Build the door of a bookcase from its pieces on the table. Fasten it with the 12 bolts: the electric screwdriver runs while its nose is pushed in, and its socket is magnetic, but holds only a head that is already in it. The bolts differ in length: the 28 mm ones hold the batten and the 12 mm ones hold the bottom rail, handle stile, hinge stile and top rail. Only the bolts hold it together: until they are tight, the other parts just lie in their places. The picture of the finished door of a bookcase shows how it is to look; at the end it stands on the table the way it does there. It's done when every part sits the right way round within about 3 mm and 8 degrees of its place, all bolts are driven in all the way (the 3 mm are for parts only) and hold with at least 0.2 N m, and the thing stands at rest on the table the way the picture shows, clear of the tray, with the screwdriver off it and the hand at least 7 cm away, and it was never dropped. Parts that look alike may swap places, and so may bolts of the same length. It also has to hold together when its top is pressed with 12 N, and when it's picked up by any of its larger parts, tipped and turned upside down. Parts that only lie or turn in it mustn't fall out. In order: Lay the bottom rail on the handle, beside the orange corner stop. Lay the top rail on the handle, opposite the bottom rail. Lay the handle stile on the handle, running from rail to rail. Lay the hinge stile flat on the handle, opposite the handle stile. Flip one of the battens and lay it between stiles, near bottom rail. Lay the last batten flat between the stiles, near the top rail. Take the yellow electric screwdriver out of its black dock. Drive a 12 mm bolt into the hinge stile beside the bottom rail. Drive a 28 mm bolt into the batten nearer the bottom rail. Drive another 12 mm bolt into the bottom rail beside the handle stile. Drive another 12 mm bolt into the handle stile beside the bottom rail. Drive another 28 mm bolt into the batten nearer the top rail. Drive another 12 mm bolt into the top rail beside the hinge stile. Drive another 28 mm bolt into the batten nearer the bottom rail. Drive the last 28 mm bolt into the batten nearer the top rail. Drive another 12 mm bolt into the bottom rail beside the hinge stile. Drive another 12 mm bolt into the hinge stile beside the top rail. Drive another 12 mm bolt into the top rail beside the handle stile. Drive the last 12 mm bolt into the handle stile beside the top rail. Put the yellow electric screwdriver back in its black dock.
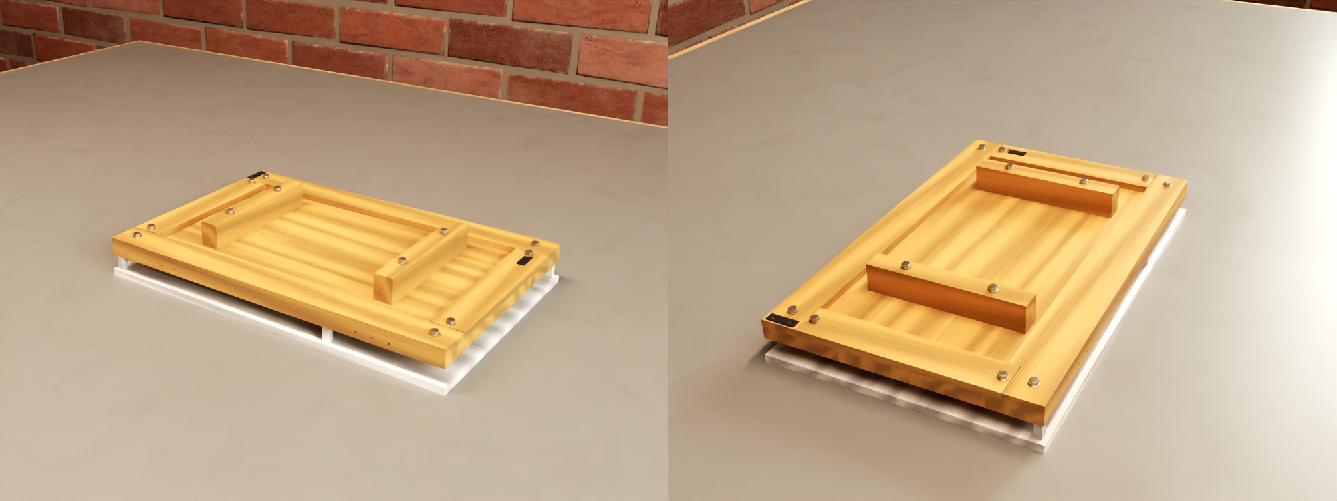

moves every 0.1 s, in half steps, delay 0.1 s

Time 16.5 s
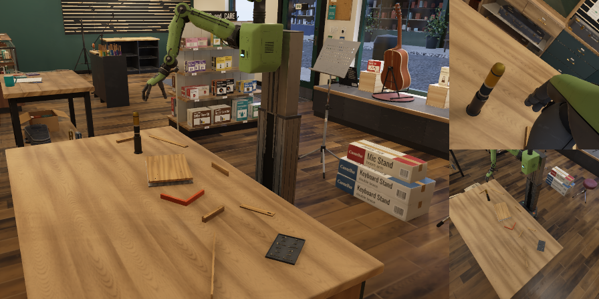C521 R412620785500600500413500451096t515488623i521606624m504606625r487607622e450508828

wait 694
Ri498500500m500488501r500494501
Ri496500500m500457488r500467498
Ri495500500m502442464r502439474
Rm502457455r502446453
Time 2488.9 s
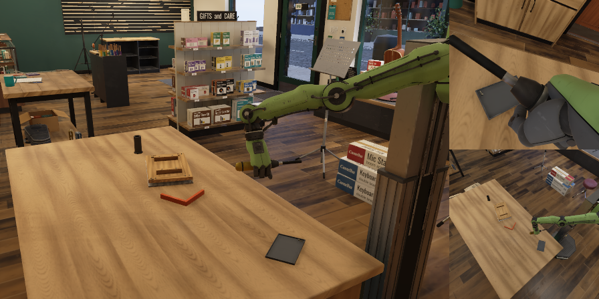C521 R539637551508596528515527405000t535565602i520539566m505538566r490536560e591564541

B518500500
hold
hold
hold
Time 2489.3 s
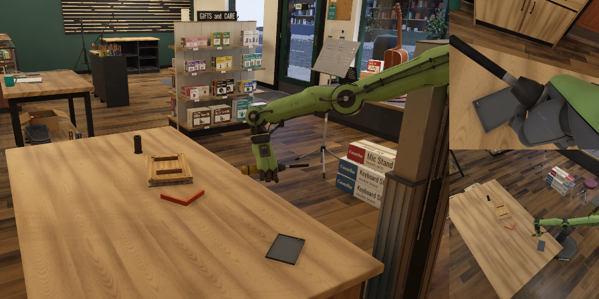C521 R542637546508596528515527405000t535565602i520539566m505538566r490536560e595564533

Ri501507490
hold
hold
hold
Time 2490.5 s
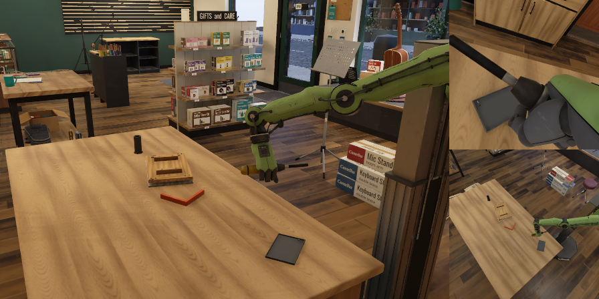C521 R542637547508596528514527405000t535565602i520539566m505538566r490536559e595564534

R489552511510516513500i501508491
R486564514511520517500
R486570514513522521500
R486570512514522523500
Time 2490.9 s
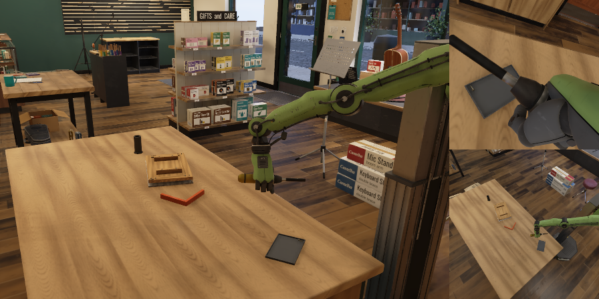C521 R540649549503594534499534406000t535565602i520539566m505538566r490536559e596565535

R487566512514522524500
R489560511512522525500
R491556510513520527500
R496552510513518527500
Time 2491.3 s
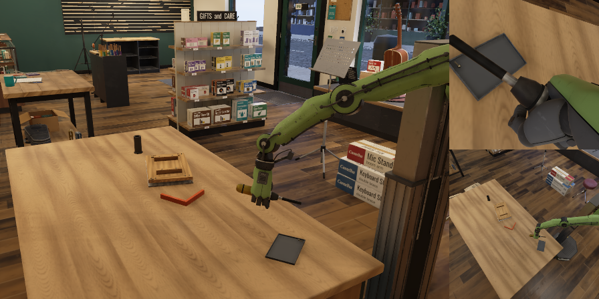C521 R537662552494590543478541412000t535565602i520539566m505538566r490536559e597565538

R501550508513518527500
R507548506511518526500
R509542501510518524500
R511536500509516522500i501508492
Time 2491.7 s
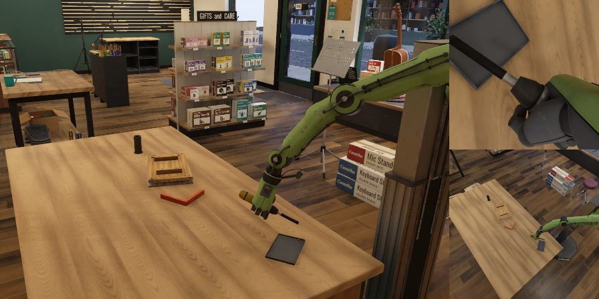C521 R538672554485583553459544420000t535565602i520539566m505538566r490536559e598565540

R512528497508512519500
R512522497505508513500
hold
hold
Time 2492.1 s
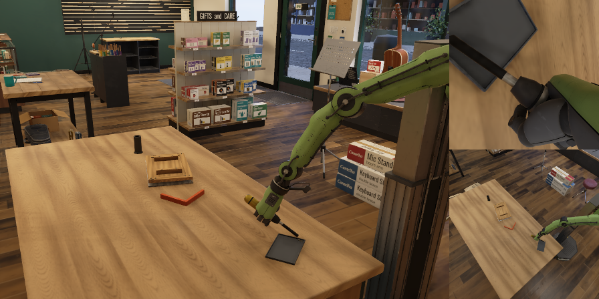C521 R540678554480578559448542426000t535565602i520539566m505538566r490536560e600568540

R497498499498500501500
hold
hold
hold
hold
hold
Ri501508491
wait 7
Rr500508495
hold
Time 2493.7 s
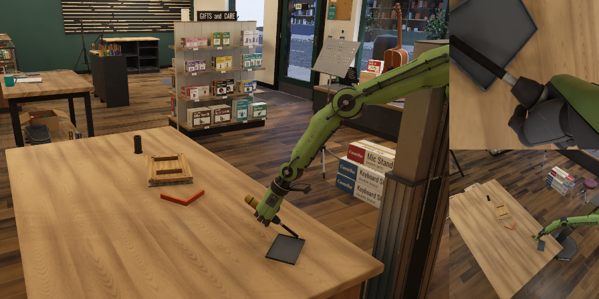C521 R540678554480578559448542426000t535565602i520539566m505538566r490536560e600568540

hold
hold
hold
Rr499508494
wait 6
Rm501507493
hold
hold
hold
Rm500508494
hold
Rm499508494
Rr499507494
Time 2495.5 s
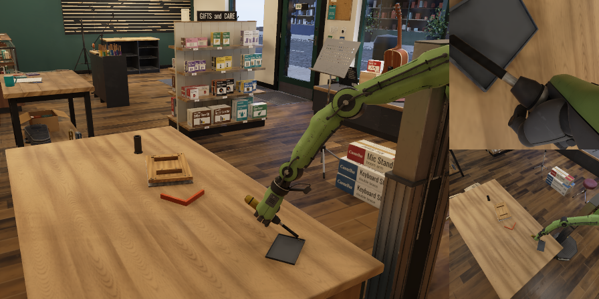C521 R540678554480578559448542426000t535565602i520539566m505538566r490536560e600568540

hold
hold
hold
Ri500508491
hold
hold
hold
hold
hold
Ri501508491
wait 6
Rr500507493
hold
hold
hold
hold
Ri501508491r499508494
hold
hold
Rm501508494
hold
hold
Rm500508494
hold
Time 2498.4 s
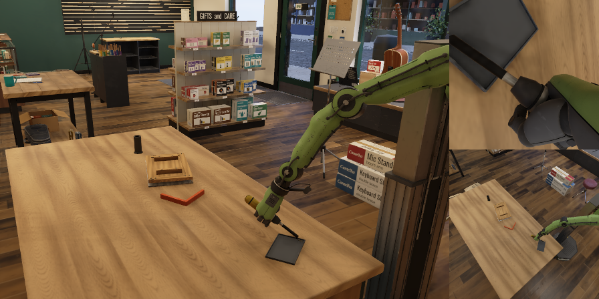C521 R540678554480578559448542426000t535565602i520539566m505538566r490536559e600568540

hold
hold
hold
Rm499508494
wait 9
Rr499508495
hold
Rm500508494
Rr500508494
hold
hold
hold
hold
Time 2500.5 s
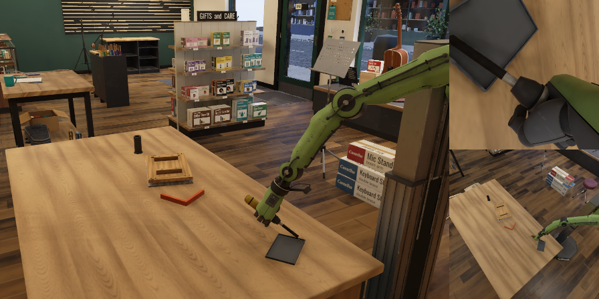C521 R540678554480578559448542426000t535565602i520539566m505538566r490536560e600568540

hold
hold
hold
hold
hold
hold
hold
hold
Rr499507494
hold
hold
hold
Rm501508494
hold
hold
Rm500508494
hold
hold
hold
hold
Rm499508494r499507493
hold
hold
hold
hold
hold
hold
Rr500508494
hold
Rm500508494
hold
hold
hold
hold
Rr499508494
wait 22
Rm501508494
hold
hold
Rm500508494
Rr499508495
hold
hold
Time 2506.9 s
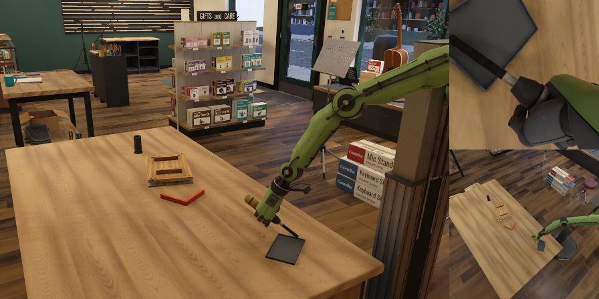C521 R540678554480578559448542426000t535565602i520539566m506538566r490536560e600568540

Rm499508494
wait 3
R499504498r499508494
R497510499496500500500
R497514499
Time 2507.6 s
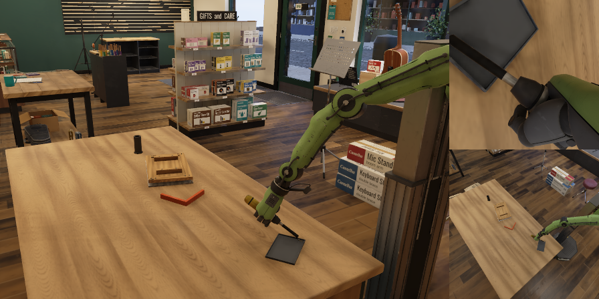C521 R540678554480578559448542426000t535565602i520539566m505538566r490536560e600569540

R499510498
R501506497r500508494
R501500497
R503500497
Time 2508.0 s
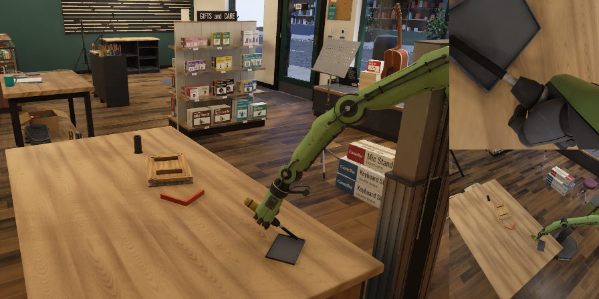C521 R540681554480579557448541425000t535565602i520539566m505538566r490536560e602573539

R503498497
R503498497m501508494r499507493
R503498497
R503500497
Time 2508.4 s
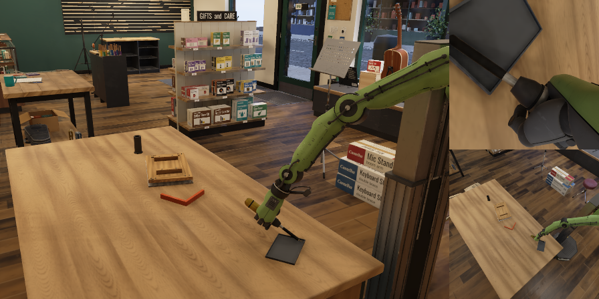C521 R540681554480579557448541425000t535565602i520539566m505538566r490536560e602572539

R502500499
R502502499
hold
R501500497m499508494
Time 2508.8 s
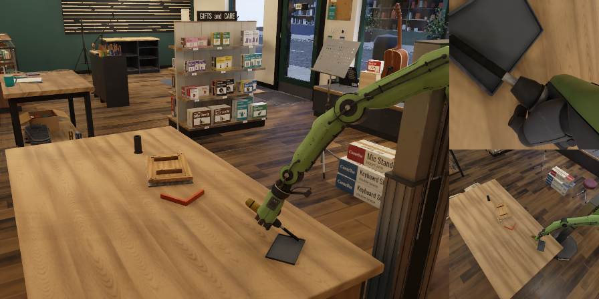C521 R541681554480579558448541425000t535565602i520539566m506538566r490536559e602573539

hold
R501500497
R501498497r500508494
hold
R502500499
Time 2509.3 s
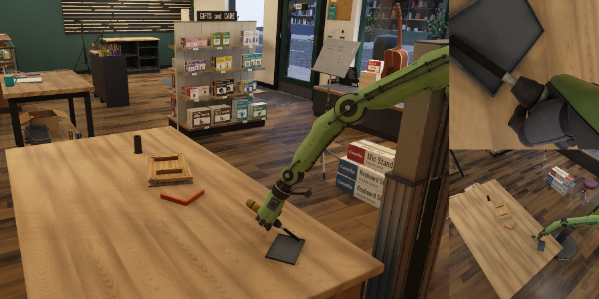C521 R541682553480579557448541425000t535565602i520539566m505538566r490536559e602572539

R502500499
hold
R503498497
R503496497500500500500
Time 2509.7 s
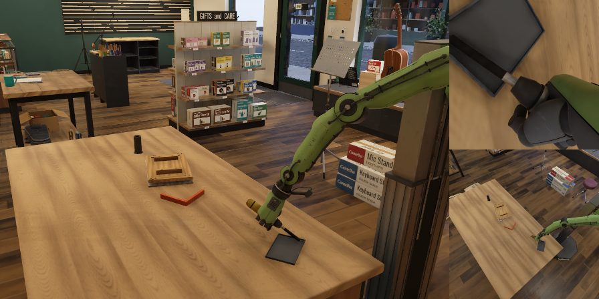C521 R542682553480579558448541425000t535565602i520539566m505538566r491536560e602572540

R503494497
Rr499508494
R500496496
R499496498m500508494
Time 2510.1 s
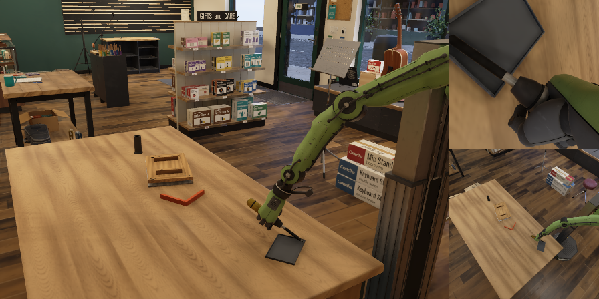C521 R542681553481579558448541426000t535565602i520539566m505538566r491536560e601570540

R497494499
R496494500
R496490500
R494486500
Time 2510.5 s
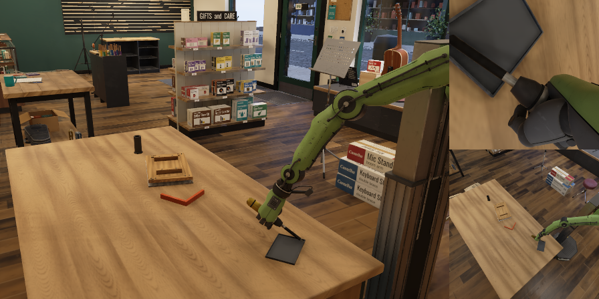C521 R542680553481579558448542426000t535565602i520539566m505538566r490536560e601570540

R491484499496498495500
R491486499492496490500
R493488499
hold
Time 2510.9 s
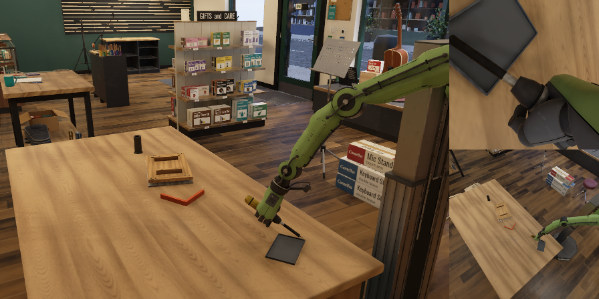C521 R541678553483581556450542424000t535565602i520539566m505538566r490536560e600568540

hold
hold
hold
hold
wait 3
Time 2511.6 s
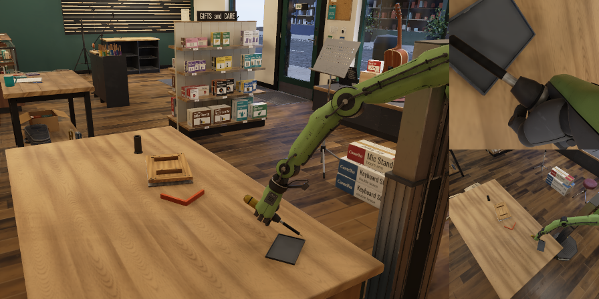C521 R540677553483582555451542424000t535565602i520539566m505538566r490536560e599568540

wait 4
Rm501508494
hold
hold
Rm500508494
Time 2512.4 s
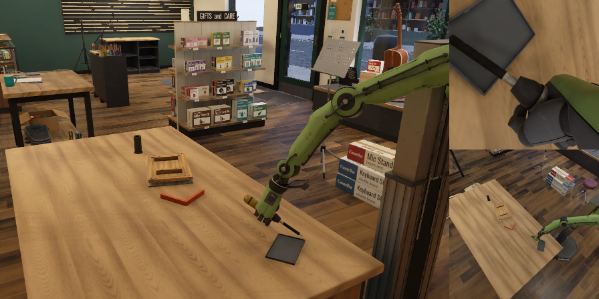C521 R540677553483582555451542424000t535565602i520539566m506538566r490536560e599568540

hold
hold
hold
Rm499508494
hold
Ri501508492
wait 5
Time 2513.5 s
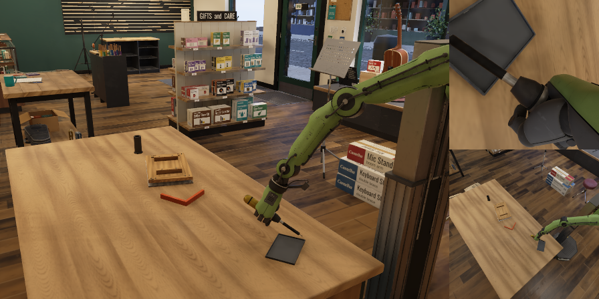C521 R540677553483582555451542424000t535565602i520539566m505538566r490536560e599568540

hold
Ri501508491
hold
hold
hold
hold
Rm500508494
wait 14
Ri500508491
hold
hold
Rm501508493
hold
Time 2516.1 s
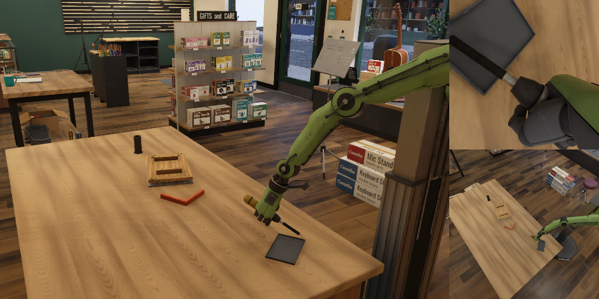C521 R540677553483582555451542424000t535565602i520539566m506538566r490536560e599568540

hold
hold
Rm500508494
Ri501508491
hold
Rm499508494
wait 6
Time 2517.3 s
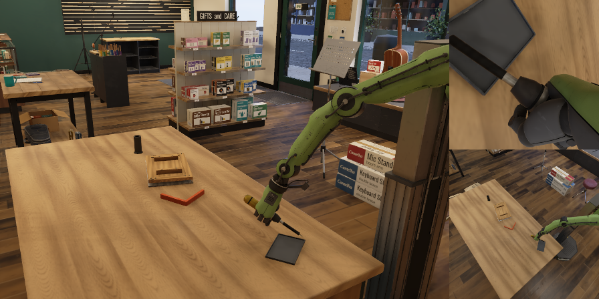C521 R540677553483582555451542424000t535565602i520539566m505538566r490536560e599568540

R500498494497496497500
R499498483498490494500
R500496470496482491500
R501494461495476487500
R501492456494470485500
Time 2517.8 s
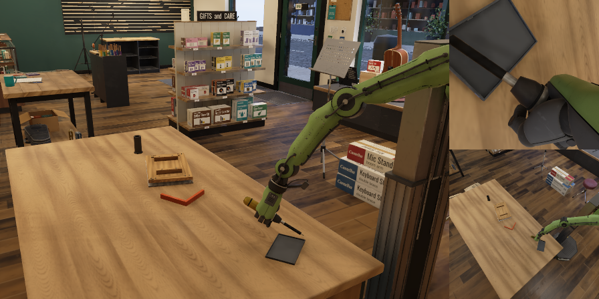C521 R540677550483583553458543420000t535565602i520539566m505538566r490536560e599568539

R504490451491468484500i501507491
R505488450491468484500m500508494
R509488449489466485500
R510488446489466485500
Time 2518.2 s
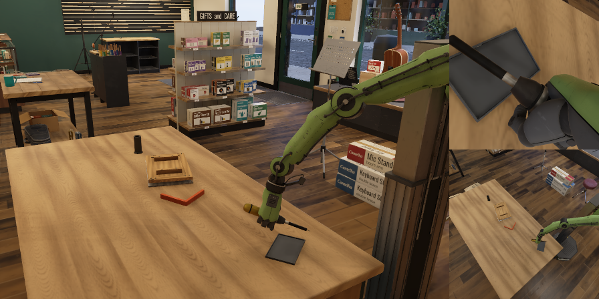C521 R541675540481587545481542411000t535565602i520539566m505538566r490536560e597567535

R515488446488466486500
R517488447488466487500
R517488447487466488500
R520486449487468488500
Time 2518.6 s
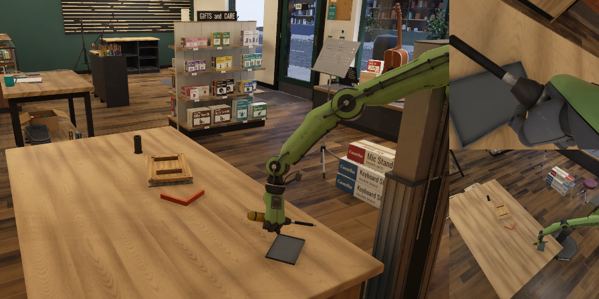C521 R544673529481592534509536407000t535565602i520539566m505538566r490536560e596567531

R524486447487468488500
R525486444485468489500
R526486446483468490500
R526484446483468490500
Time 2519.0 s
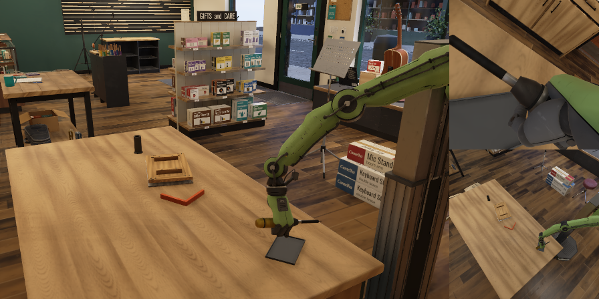C521 R548671517482596520533525409000t535565602i520539566m505538566r490536560e595567527

R527484446482468492500m501508494r499508495
R531486444482468492500
R533486443479468491500
R533486443479468491500
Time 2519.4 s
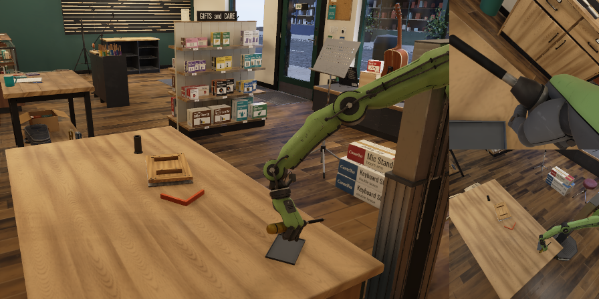C521 R553669505485599504555512417000t535565602i520539566m506538566r490536560e595568523

R531486444479470491500
R532486446478470494500m500508493r499508494
R534484447476470495500
R536482446474472495500m499508493
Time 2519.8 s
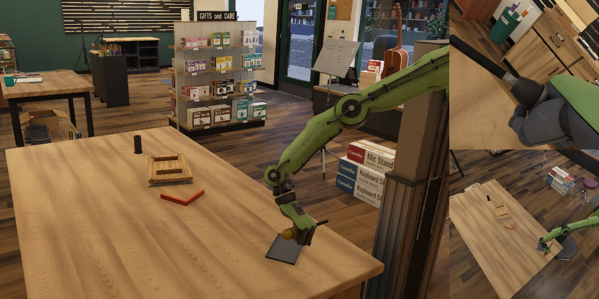C521 R560666493492599487572497431000t535565602i520539566m506538566r490536560e595570519

R538484445474474495500
R538484445475474497500
R538482445473474498500m500508494
R536482446471474499500
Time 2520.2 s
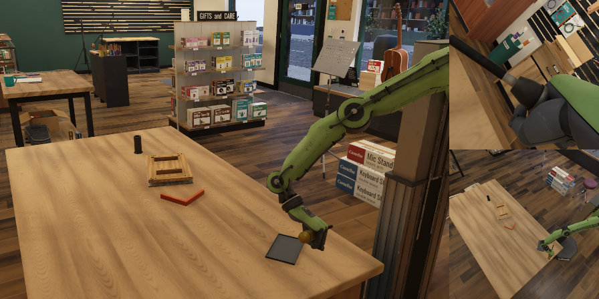C521 R568663481499595468584483449000t535565602i520539566m505538566r490536560e596572515

R538482445471476499500
R539484443471476499500
R538482441470478500500
R538482441470478500500
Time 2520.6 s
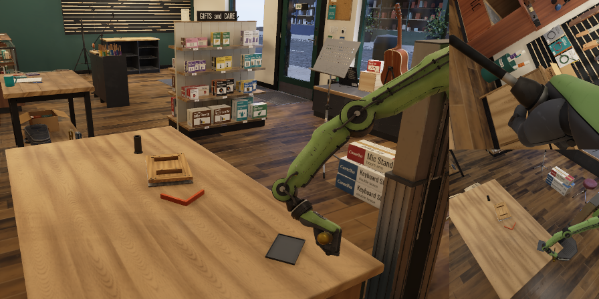C521 R576660468507586449592474469000t535565602i520539566m505538566r490536560e597573511

R540482440470480500500
R542482439468480500500i501508491
R541482438467482503500r500507493
R542482435467484505500
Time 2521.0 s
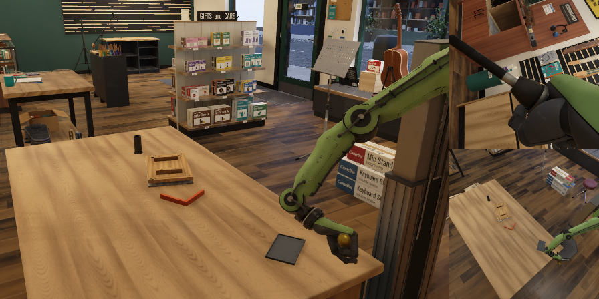C521 R585656455516572433595470490000t535565602i520539566m505538566r490536560e598575506

R545480432467486505500
R548480428466488506500
R549480424466490507500
R551480419467492509500r499508494
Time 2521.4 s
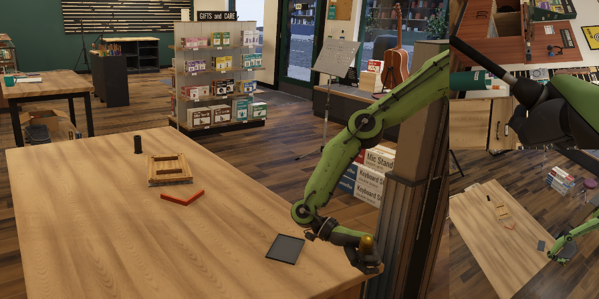C521 R594652440522554419596473508000t535565602i520539566m505538566r491536559e600577501

R549480415467496509500
R550478412467498509500
R550478412470500510500
R548478411474504511500
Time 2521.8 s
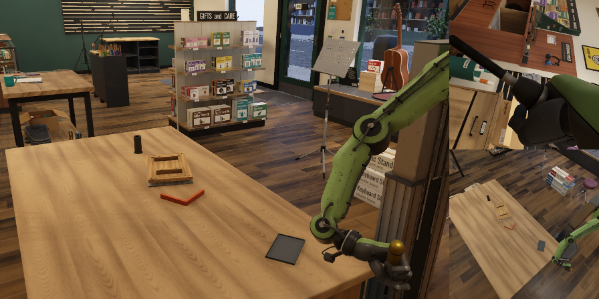C521 R605647422523534409597482517000t535565602i520539566m505538566r490536559e602580495

R547480409479508511500
R547480409480510510500
R547478409483512511500
R547478409485514511500
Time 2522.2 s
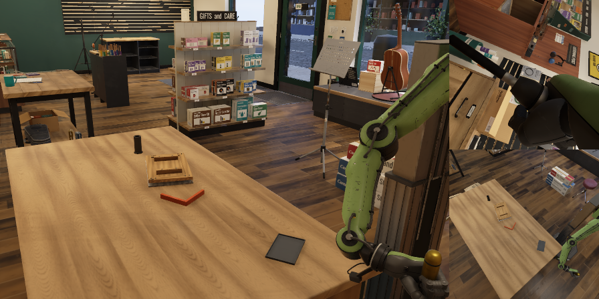C521 R615642402517519403598492516000t535565602i520539566m505538566r490536559e606582490

R547476409487516512500
R545476415491518510500i500508491r499508495
R543474420492518507500
R537478433496518506500
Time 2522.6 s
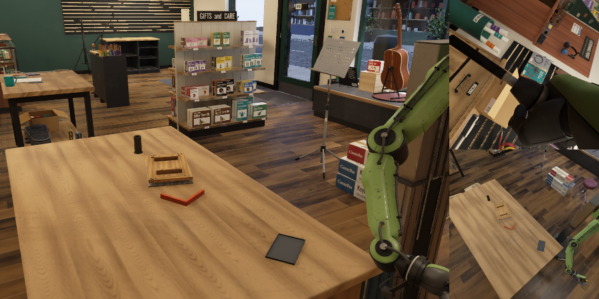C521 R624637383505509401600501505000t535565602i520539566m505538566r490536559e610584484

R529480449498514505500
R519486468499510503500
R508492488
Ri501508491
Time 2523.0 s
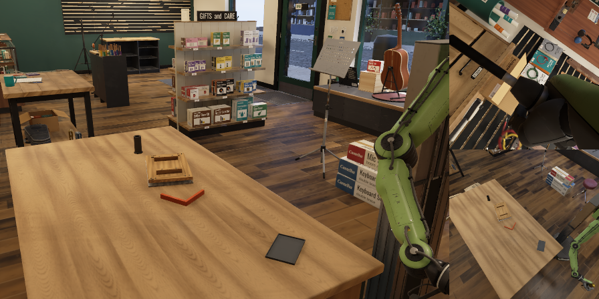C521 R630633372495506400600505495000t535565602i520539566m505538566r490536560e613586481

R499498503503500501500r500508494
hold
hold
R501498502502500499500
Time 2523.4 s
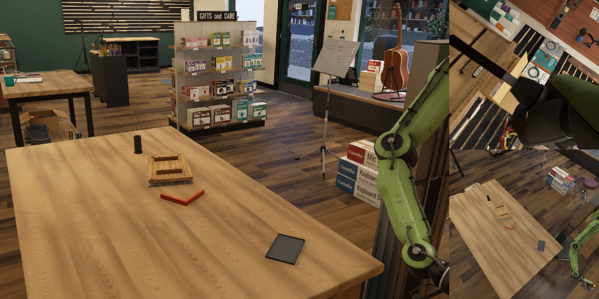C521 R630633372495506400600505495000t535565602i520539566m505538566r491536560e613586481

hold
B497500500
B493500500
B489500500
B484500500
